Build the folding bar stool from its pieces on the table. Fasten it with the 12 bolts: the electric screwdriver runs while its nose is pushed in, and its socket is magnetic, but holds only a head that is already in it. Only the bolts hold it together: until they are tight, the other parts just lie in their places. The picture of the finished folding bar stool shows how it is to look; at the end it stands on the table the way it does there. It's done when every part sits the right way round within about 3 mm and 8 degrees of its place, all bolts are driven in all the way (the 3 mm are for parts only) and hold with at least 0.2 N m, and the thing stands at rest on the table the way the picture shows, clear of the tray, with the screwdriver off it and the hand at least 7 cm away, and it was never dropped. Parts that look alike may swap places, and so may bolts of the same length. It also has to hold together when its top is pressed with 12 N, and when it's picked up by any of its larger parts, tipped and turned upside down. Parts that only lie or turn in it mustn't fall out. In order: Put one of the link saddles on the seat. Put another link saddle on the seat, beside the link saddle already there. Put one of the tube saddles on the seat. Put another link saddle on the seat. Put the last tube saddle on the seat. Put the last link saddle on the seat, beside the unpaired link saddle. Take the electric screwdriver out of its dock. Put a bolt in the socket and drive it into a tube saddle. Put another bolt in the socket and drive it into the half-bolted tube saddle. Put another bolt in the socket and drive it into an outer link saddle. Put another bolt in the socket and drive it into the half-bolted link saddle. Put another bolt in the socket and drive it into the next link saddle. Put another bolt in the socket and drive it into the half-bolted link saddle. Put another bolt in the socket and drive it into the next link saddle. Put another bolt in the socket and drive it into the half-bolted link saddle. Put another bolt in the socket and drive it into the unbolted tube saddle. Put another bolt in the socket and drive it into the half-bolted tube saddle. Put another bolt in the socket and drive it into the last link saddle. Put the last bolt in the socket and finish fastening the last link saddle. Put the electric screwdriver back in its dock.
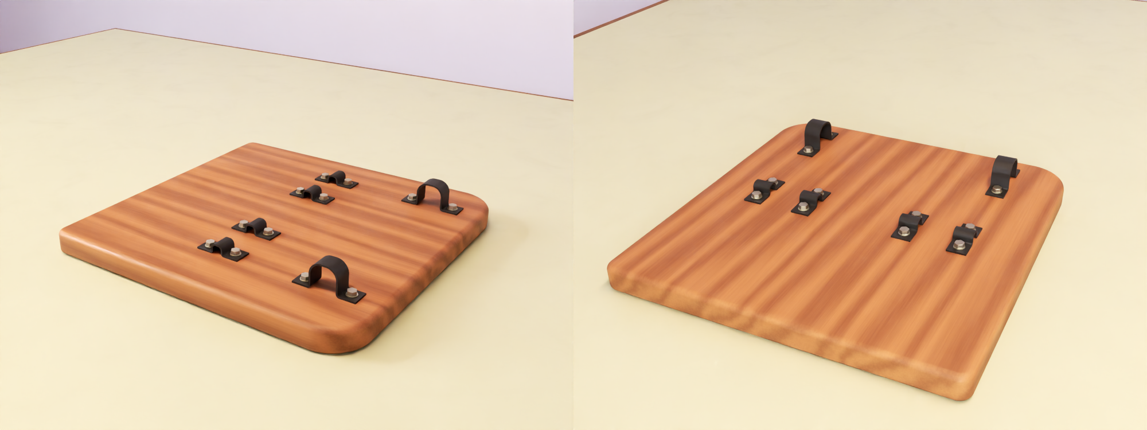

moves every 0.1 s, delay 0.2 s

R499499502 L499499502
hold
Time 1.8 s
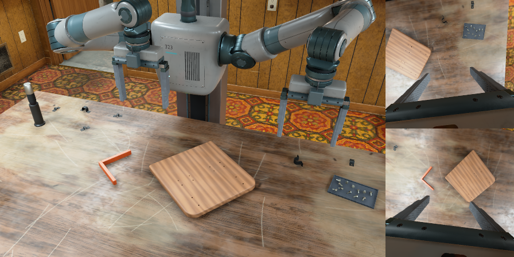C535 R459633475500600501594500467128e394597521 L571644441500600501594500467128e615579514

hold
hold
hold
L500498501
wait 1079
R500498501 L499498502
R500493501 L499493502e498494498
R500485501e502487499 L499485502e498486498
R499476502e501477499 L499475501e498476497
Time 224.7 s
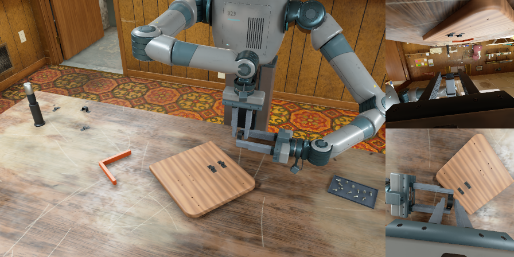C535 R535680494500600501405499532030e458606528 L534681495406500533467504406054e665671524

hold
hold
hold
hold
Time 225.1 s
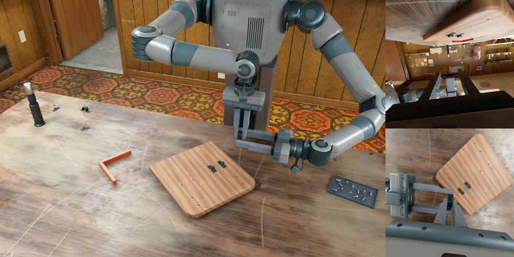C535 R535680494499600501405499533016e458606528 L534681495406500533467504406054e665671524

hold
L499499501
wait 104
L499499501500500500514
hold
hold
hold
L503499501
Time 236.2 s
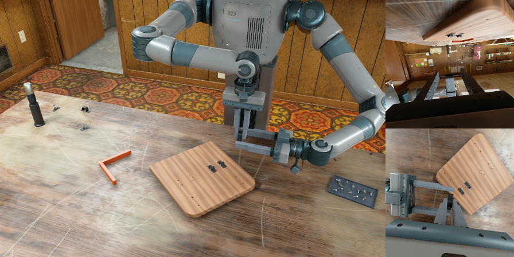C535 R535680494500600501405499532016e458607528 L534681495406500533467504406068e665671524

L509499498
L518500495
L529500491e510500509
R499496499 L536501489
R499492495500498500500 L538503490
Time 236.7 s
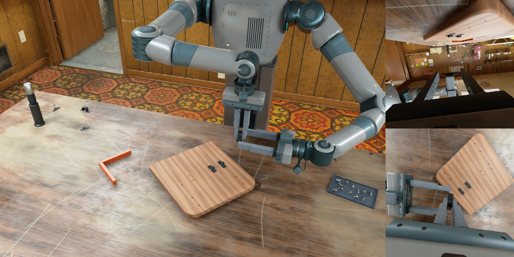C535 R535680494500600501405499532016e458607528 L537681494406500533467504406068e666670525

R499495488500494500500 L539506491499501499503
R500510480500486500500 L544509490499504498500
R500527474500476500500 L550511488497509494484
R500541470500467500500 L556513486495516489500e501476478
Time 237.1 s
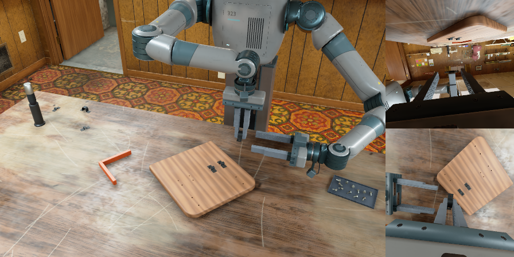C535 R535679492499600501404499530016e458606528 L548682490406500533467504406071e670670528

R499546469499461499500 L559514486491523485484
R498545470499458499500 L561515487488529481500
R498541474498458499500 L561514488486532480489
R498535478498459500500 L561514490484534479500e473467455
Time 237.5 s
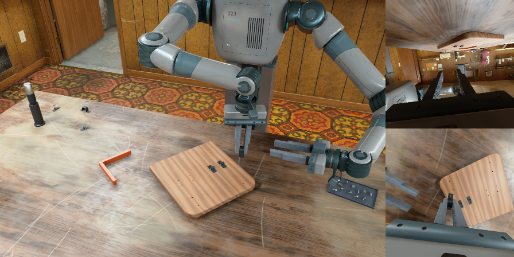C535 R535690483500600502400500497016e463612526 L565686486413512547453503412044e672664524

R500527482499464500500 L562514490482534480489
R500520487499473500500 L564514490479535481500e478464462
R499513491499483500500 L565514490478535483489e485458467
R499507496499491500500 L565514490476535485500e493452471
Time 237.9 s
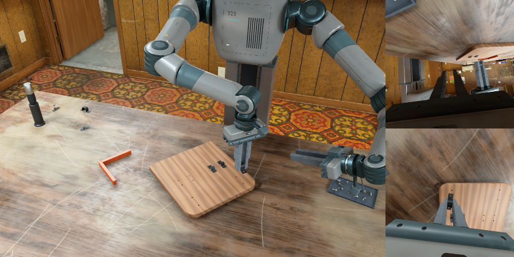C535 R535700477500600501408500461016e467618526 L580691483433533567430502429022e666655512

L566515489475534487500e501449478
L567516489474534490500e509452487
L568516489473534492500
L567517490473534494500
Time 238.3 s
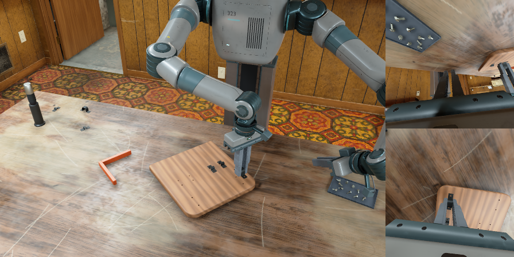C535 R535704474499600500415500447016e469620525 L602696479469561573408500461011e664642504

L562519490472534496503
L553523490472534498500
L542524491473532501495
L532525493475530502500
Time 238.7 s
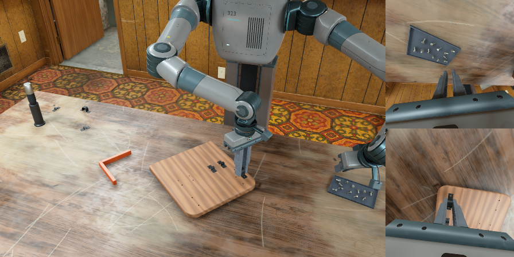C535 R535704474499600500415500447016e469620525 L622702475497581559400499495014e670632504

L523522495479525503500
L515518497485518503500
L509511498491511502500
hold
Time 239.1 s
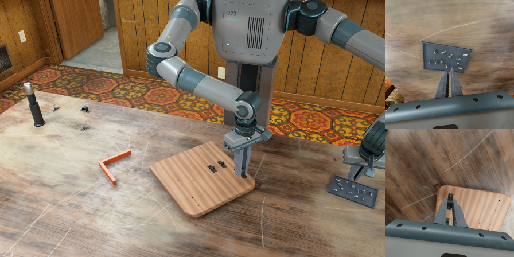C535 R535704474499600500415499447016e469620525 L632710472509593535403500526007e680629511

hold
L500500501
hold
hold
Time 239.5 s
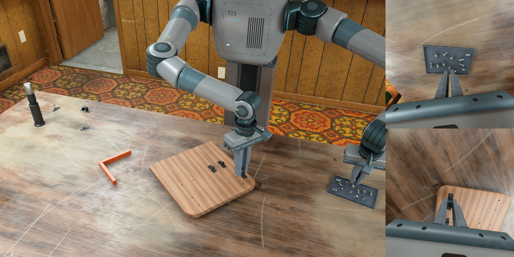C535 R535704474499600500415499447016e469620525 L634712472510595530405500533007e682629514

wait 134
R500502501 L499499502
R500508501 L499500503
R499513501 L499502503500502500500
R499515501 L500505503500506500500
R499515501 L501507502500510500500e496501496
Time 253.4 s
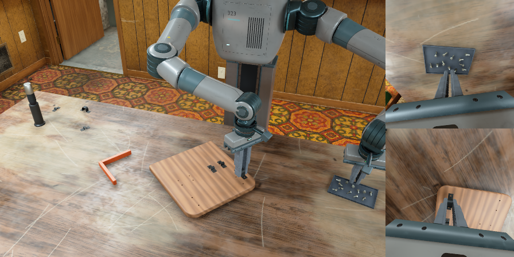C535 R535705474499600500415500447016e469621525 L634713472510595530405500533007e683629514

R499513501 L501507501500512500500
R499511501 L501506500500511500500
R499508501 L500504501
L500503501
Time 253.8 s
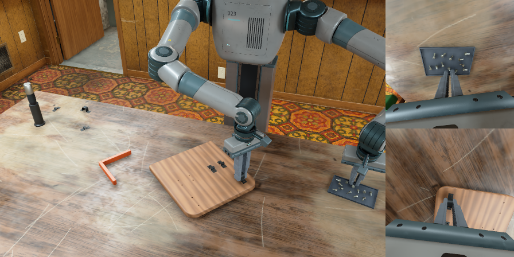C535 R535710474499600500415500447016e470624526 L634715472513595529409500541007e682629514

hold
hold
hold
hold
hold
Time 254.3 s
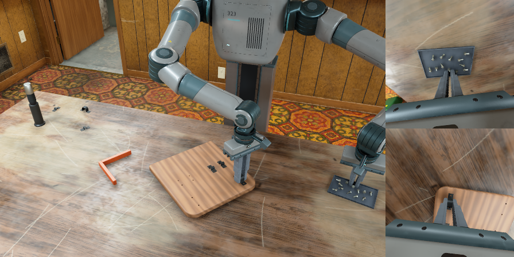C535 R535712474499600500415499447016e470625526 L634716472514595528411500545007e682629513

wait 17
R499499501 L500500501500500500493
hold
L499500502
R499498501
hold
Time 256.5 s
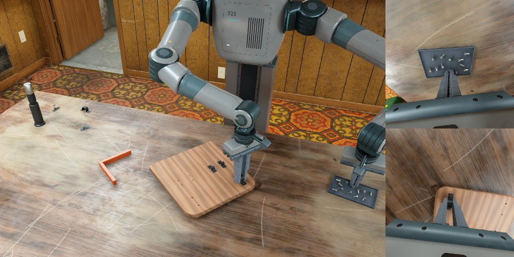C535 R535712474499600500415499447016e470625526 L634716472514595528411500545002e681629513

R499499501
R499500501
R499501501
hold
hold
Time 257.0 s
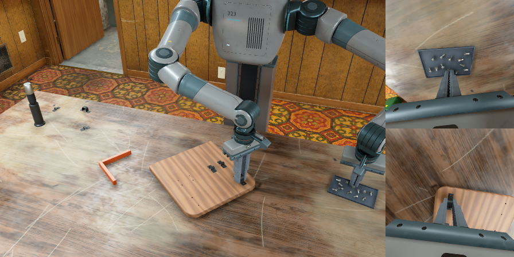C535 R535712474499600500415499447016e470625526 L634716472514595528411500545003e682629513

hold
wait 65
R500500501500500500514
R500500501500500500512
R500499501
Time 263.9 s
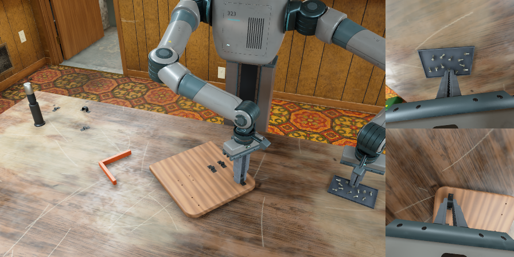C535 R535712474499600500415499447018e470625526 L634716472514595528411500545003e681629513

R499496501
R499492502
R499485501
R499478501
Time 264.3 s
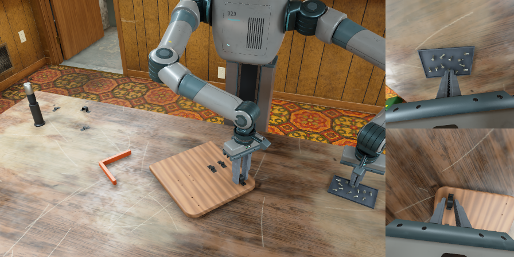C535 R535712474499600500415500447028e470625526 L634716472514595528411500545003e681629513

R493474504
R485472510
R469476519
R454482527
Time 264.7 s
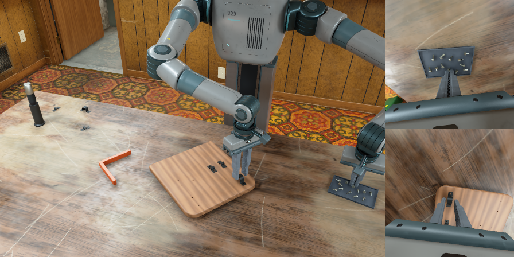C535 R534706474499600500415499447028e469622526 L634716472514595528411500545003e681629513

R440490534501502500500
R433495536501505500500
R430497538501509500500e433493533
R430498539501514500500
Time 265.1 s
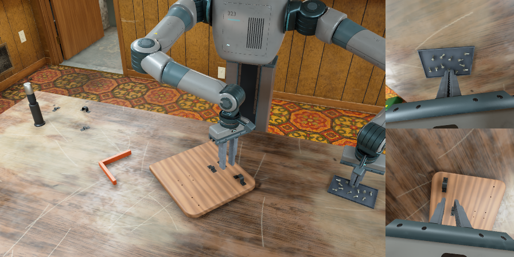C535 R523701480499600499415499448028e455618530 L634716472514595528411500545003e681629513

R431497540501517500500
R432497540501519500500
R432497541500519500500
R431498541500520500500
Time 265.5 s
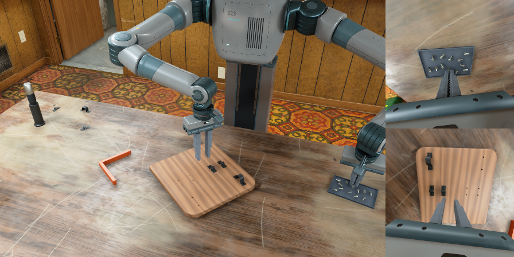C535 R500700493500600500408499460028e435616540 L634716472514595528411500545003e682629513

R431498541500520500500
R430499539501520500500e450495556
R430499539501520500500
R430500540501520500504
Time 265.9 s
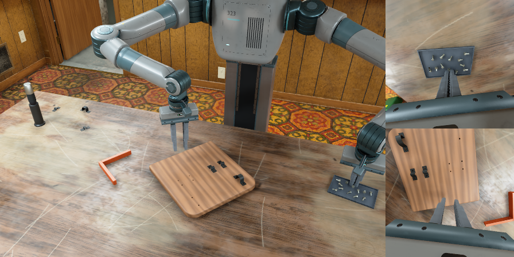C535 R482700504500600499403500477028e417615556 L634716472514595528411500545003e681629513

R431500540501520500500
R431500541501519500497
R430501540500519500500e468495566
R429502540500519501500
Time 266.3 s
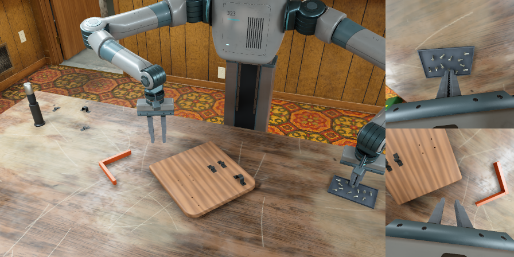C535 R459700517500600500400500501030e403614575 L634716472514595528411500545003e681629513

R430502540500520501500
R431501540500520500500
R432499540500520500500
R433499539500520500504e488494561
